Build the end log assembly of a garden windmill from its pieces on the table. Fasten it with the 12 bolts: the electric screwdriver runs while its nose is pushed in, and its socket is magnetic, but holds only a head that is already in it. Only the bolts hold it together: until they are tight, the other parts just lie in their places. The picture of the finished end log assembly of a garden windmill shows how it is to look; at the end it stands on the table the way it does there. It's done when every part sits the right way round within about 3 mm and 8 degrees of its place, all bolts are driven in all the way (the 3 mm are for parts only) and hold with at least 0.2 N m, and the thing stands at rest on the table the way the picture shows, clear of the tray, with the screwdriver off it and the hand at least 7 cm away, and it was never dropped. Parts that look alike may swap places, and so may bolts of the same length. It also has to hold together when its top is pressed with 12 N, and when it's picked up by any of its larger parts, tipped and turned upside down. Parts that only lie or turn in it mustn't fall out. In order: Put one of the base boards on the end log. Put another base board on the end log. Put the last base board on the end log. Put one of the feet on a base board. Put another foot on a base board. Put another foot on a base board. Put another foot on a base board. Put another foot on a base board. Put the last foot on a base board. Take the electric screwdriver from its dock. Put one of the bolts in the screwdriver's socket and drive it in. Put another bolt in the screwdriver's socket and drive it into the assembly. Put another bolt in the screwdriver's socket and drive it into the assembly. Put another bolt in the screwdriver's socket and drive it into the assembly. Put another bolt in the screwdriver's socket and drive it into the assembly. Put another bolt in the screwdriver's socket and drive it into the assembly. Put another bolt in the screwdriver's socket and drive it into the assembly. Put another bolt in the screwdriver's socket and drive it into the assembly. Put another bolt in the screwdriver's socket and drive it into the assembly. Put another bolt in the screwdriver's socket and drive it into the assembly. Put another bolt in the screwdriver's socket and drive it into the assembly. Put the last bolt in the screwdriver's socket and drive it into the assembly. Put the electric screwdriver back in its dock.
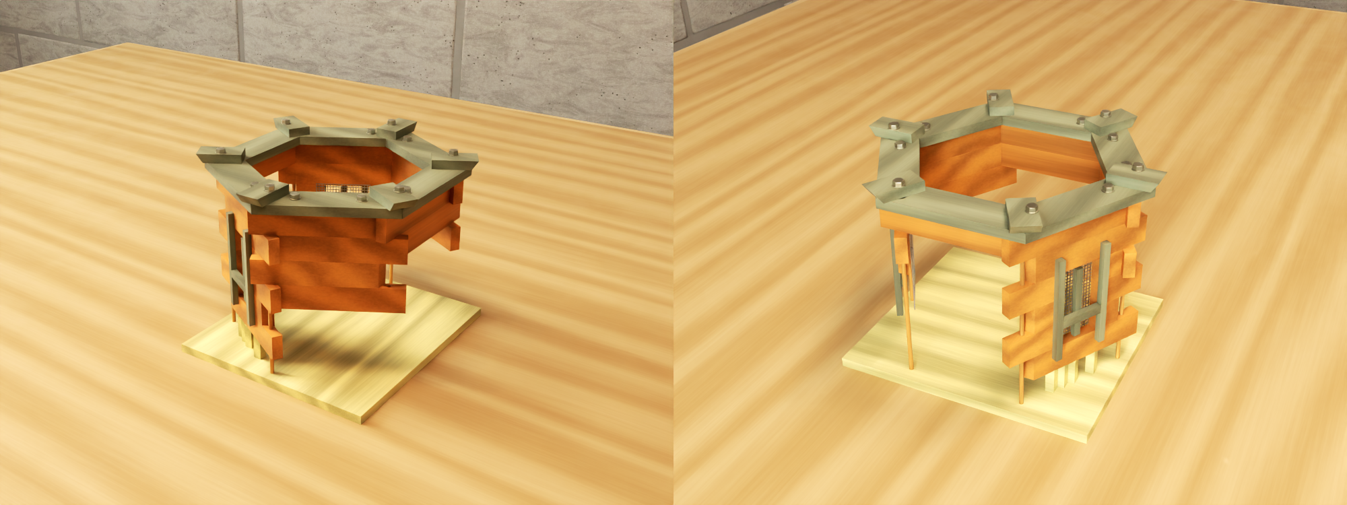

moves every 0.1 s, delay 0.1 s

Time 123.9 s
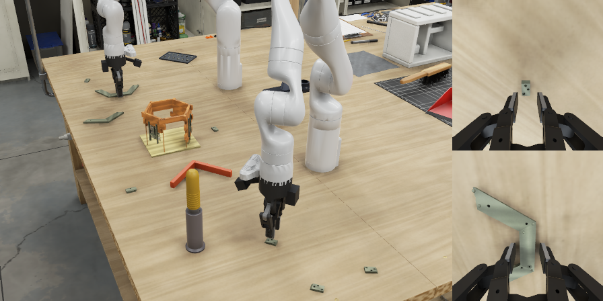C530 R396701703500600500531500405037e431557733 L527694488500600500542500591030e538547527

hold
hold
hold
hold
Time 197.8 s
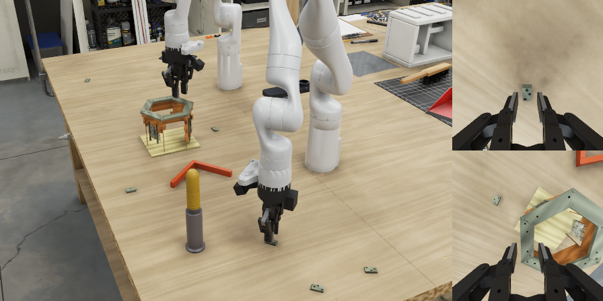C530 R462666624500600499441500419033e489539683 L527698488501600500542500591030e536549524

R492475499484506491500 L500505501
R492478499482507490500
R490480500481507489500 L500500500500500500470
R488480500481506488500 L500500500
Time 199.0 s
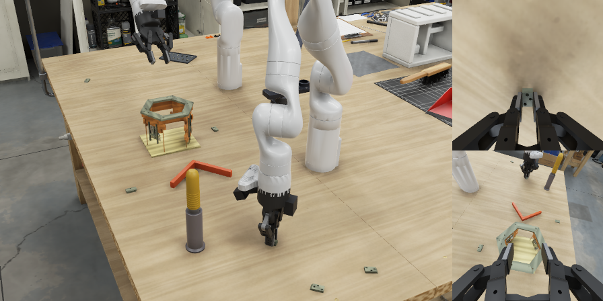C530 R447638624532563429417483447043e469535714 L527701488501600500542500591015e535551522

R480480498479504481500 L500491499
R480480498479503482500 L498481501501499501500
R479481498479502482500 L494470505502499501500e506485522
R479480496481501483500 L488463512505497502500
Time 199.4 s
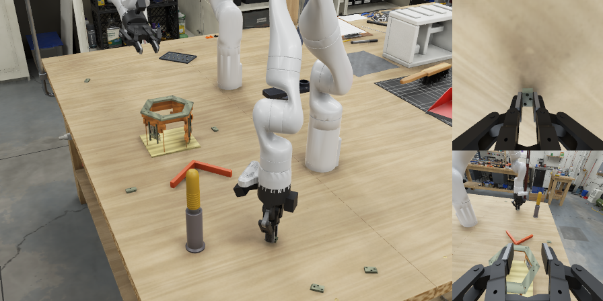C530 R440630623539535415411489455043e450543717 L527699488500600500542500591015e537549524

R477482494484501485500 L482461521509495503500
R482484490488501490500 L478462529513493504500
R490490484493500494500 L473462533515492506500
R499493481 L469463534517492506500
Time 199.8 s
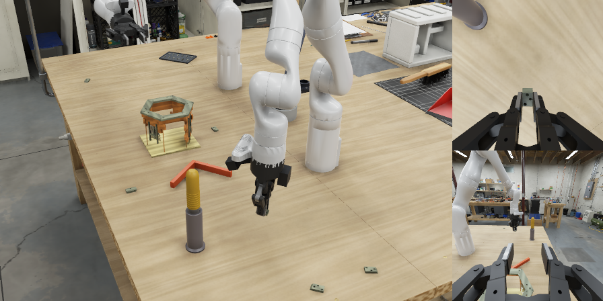C530 R430621621541503409409498459043e434554719 L520681496496599511535491593015e541542535

R503497485 L467464534517492505500
R502499492 L465466536518492504500
R502500496 L464468536518491504500
L465471537518492504500
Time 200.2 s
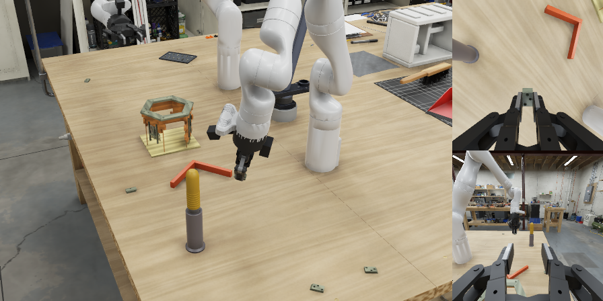C530 R430619614542500409409499458043e433555716 L507666511486594532525472593015e544539538

R500500500 L466471539518492504500
L467472540518492503500e494502499
L467474537518493503500
L468476536519493503500
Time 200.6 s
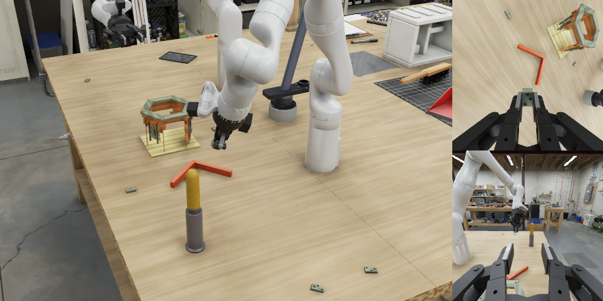C530 R430619614542500409409499458043e433555716 L493653527477583552516451586015e543539539

L469478537519493502500
L469477538519493502500
L469476539519494501500
L468476539519494501500
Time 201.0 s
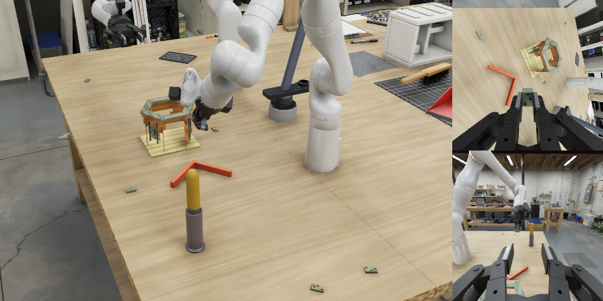C530 R430619614541500409409499459043e433555716 L479643543470566569509430571015e540541537

L466478541519495501500
L466481541519495501500
L467482541519496500500
L467481541519496500500
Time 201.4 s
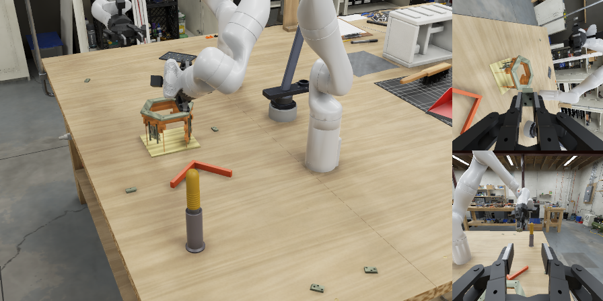C530 R430619614541500409409499459043e433555716 L466634560464546581505414551015e535544536

L467481541520496500500e479511497
L468482542520497500500
L468484542519497499500
L469485542518498499500
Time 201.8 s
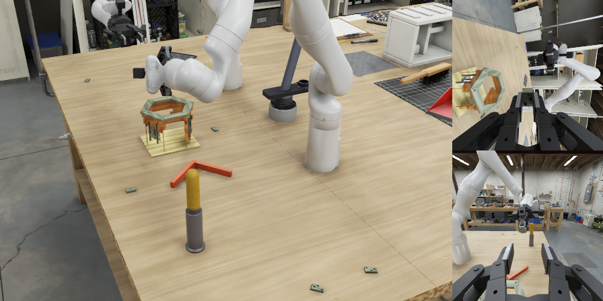C530 R430619614541500409409499459043e433555716 L454626575461526588502404529015e526548534

L471488542516498499500
L475491539513499500500
L481494533508499500500
L487497524504499500500
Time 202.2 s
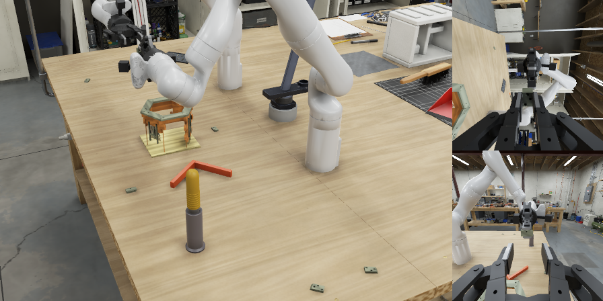C530 R430619614541500409409499459043e433555716 L440620595460503592501400503015e517554534

L492498517
L495500510
hold
L499500501
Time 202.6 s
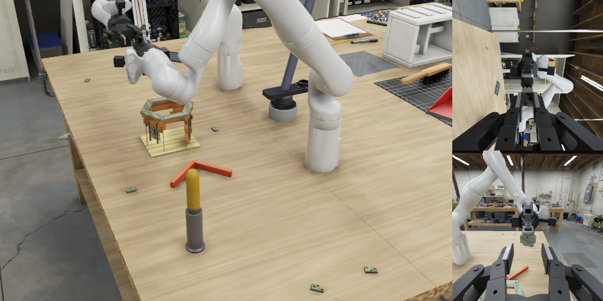C530 R430619614541500409409499459043e433555716 L436619603459499591501400500015e513555536

hold
hold
hold
hold
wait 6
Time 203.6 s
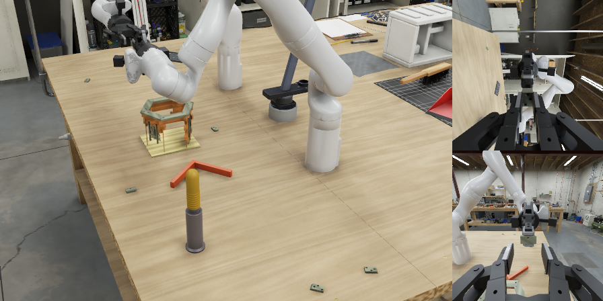C530 R430619614541500409409499459043e433555716 L436619603459500591501400500015e513555537

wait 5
R500500499
R501500496
R502500492499500499500
R505500488
R506500487
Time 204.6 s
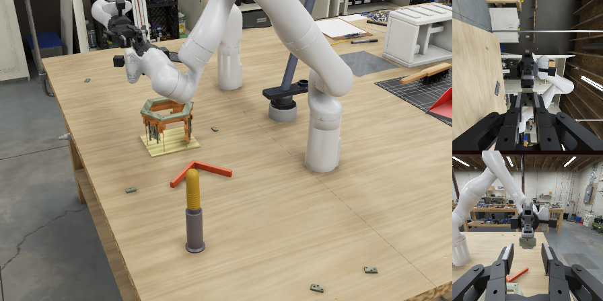C530 R431619612541499409409500459043e432556715 L436619603459500591501400500015e513555537

R506499489
R503500494
R501500498
hold
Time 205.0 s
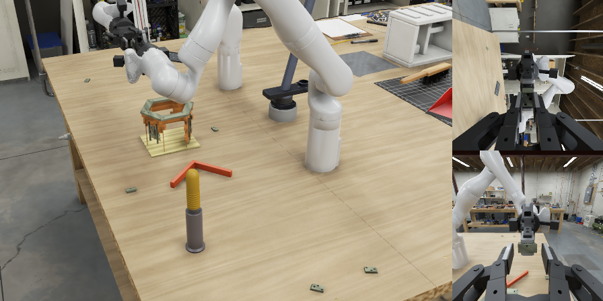C530 R433619608542498409409500458043e432556713 L436619603459500591501400500015e513555537

R500500500500500500460
R500500500500500500460
R499500500500500500460
R499500500500500500466
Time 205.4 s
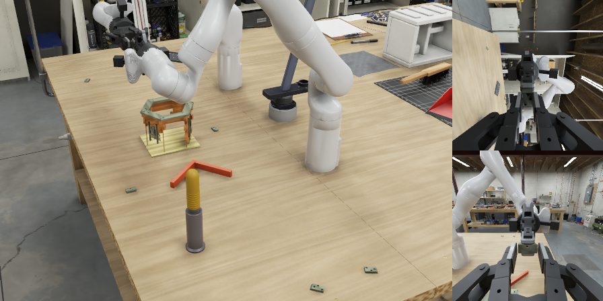C530 R433619608542498409409499458029e432556713 L436619603459500591501400500015e513555537

hold
hold
R500500500
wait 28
L500500500500500500514
L500500500500500500513
hold
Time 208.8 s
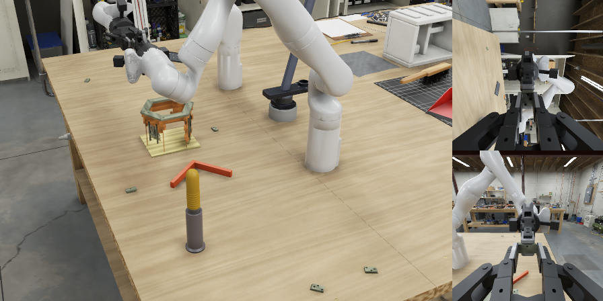C530 R433619608542498409409499458028e432556713 L436619603459500591501400500016e513555537

hold
hold
L502500496
L504500490
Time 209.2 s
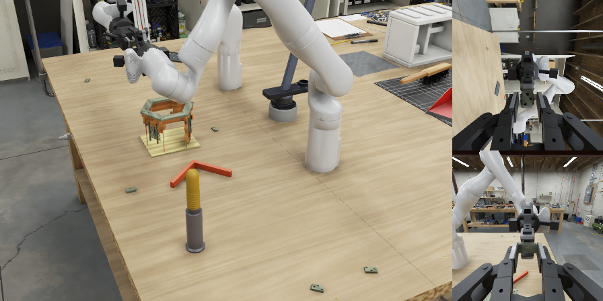C530 R433619608542498409409499458028e432556713 L436619603459500591501400500028e513555537

L508501479
L514501470499500500500
L520504462497500500500
L525505458494500500505
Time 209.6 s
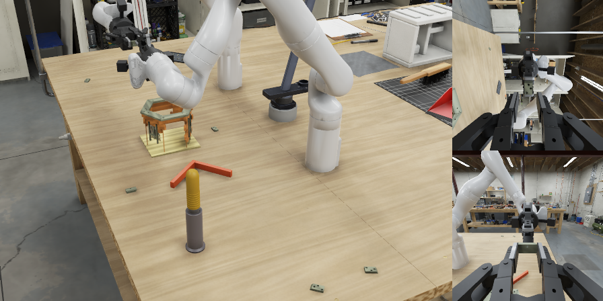C530 R433619608542498409409499458028e432556713 L441619593459501591500400501028e516555533

R501499503502500501500 L529509455490501500500
R501497509505500502500 L531511456487501500500
R505492518511500505500 L533512457485502500500
R510488528516500507500 L534513456485502500497
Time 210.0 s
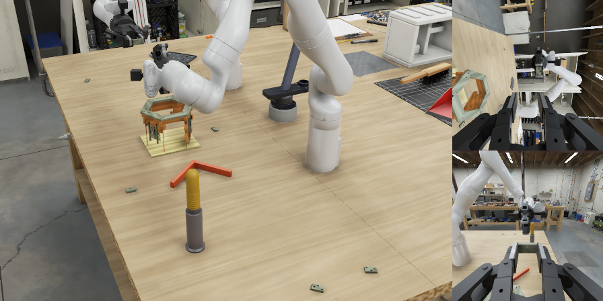C530 R433619611541504409409500459028e435554714 L453623574458514590501401516033e525551530

R516484534520500509500 L533514457485502500500
R519485536523500510500 L531514459485503499500
R520490531524500511500 L530513460484503499500e512493503
R519501523525499511500 L531516457484503500500
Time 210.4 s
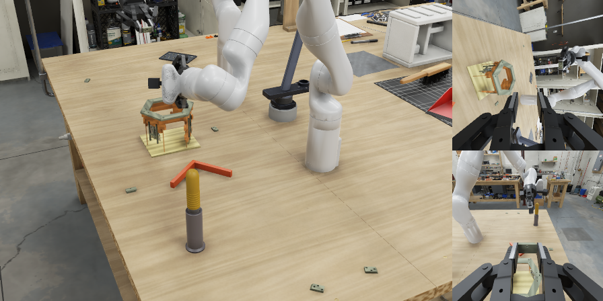C530 R439613623539530413409500459028e461537720 L465628559460531587501406534030e534547529

R514516510525499511500 L532517456484504500500
R507529496525500511500 L533518456484504499500
R500535486524500511500e507500481 L531516460485504499500
R496535483521500510500 L528514462487504499500
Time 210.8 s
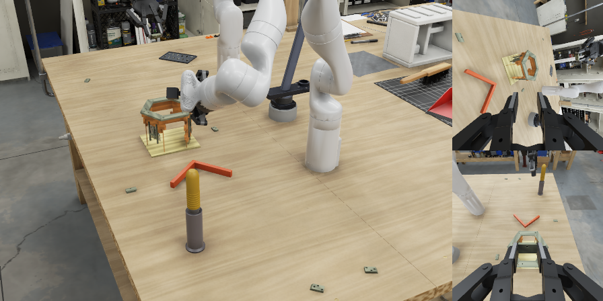C530 R445621627531567433409501459028e479531720 L480636538464552578503417556030e539545528

R494534481520500510500 L525512465488504499500
R495534480519500509500 L525513466488503498500
R495533479519500509500 L526514467488503498500
R493534480519500510500 L526515468488504498500
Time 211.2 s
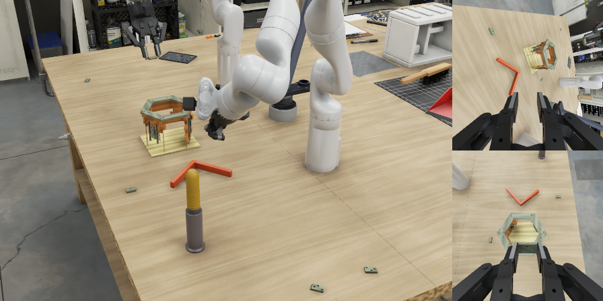C530 R442635620521587455409502460028e476533709 L491641523469565569505428569030e543545527

R491535478520500510500 L527516466487505499500
R490538477520500510500 L528517465487505498500
R490540477520500510500 L530518462486505498500
R491540477519500509500 L530520459486505497500
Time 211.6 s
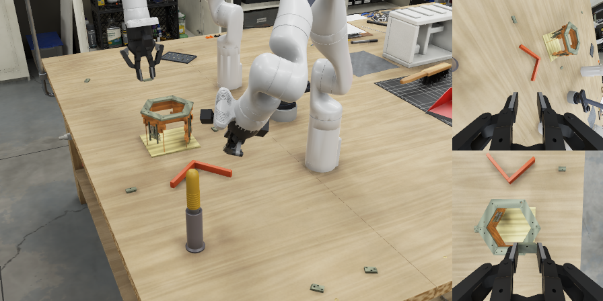C530 R438649611509598481408501460028e471540689 L502648509474577558509442581030e545545525

R493537481514500507500 L531522459486505497500
R495532487508500505500 L531523461486506497500e500502496
R498523494503500502500 L532522460485506497500
R500515498 L533522458485506496500
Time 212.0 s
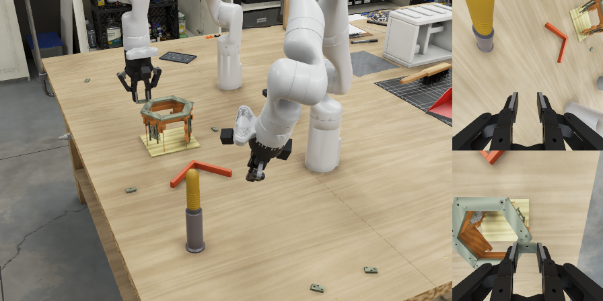C530 R435662604501600498408500461028e470552669 L514656494480587545514457589030e547546523

R500507501500500500500 L535523458486506496500
L536524459486506496500
L534524460486506496500
L532524461486507495500
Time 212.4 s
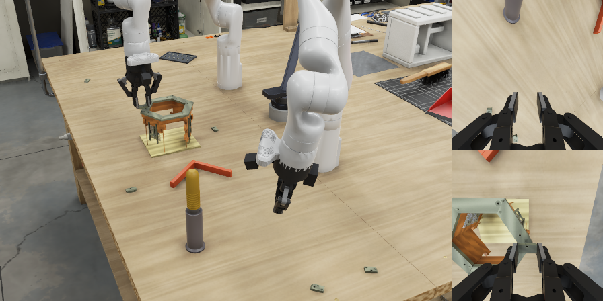C530 R435666604500600499408500461028e469554667 L530667474488596526521477595030e549548519

L530526462486507495500
L529528462486506495500
L526532467488505495500
L521534473490504496500
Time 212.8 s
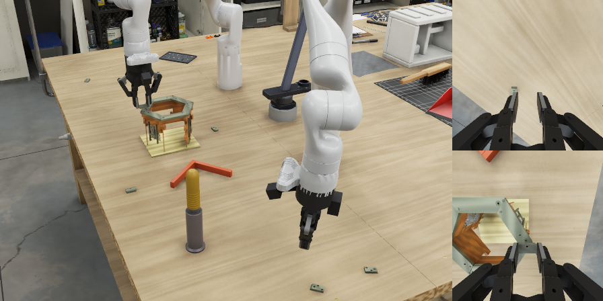C530 R435666604500600499408500461028e469554667 L543678457497600508530493595030e550551514

L516534481494503497500e496515484
L511530487
L504522494498501499500
L502515498
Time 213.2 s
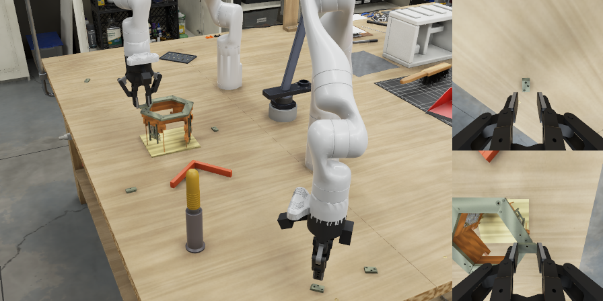C530 R435666604500600499408500461028e469554667 L549692450500600502533498594030e549558507

L499507500
hold
hold
hold
